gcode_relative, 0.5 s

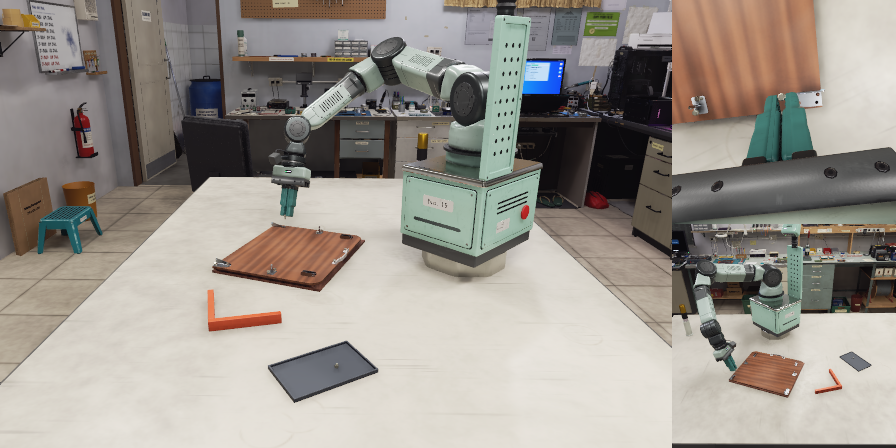R 445 178 58, -17 32 -93, 89 46 0, 6. Camera -596 1012 487, 67 -66 -33, -70 -72 1

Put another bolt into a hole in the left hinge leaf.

G91 G1 X10.1 Y-7.0 Z-1.2 A0.7 B0.4 C-1.8 S5.4
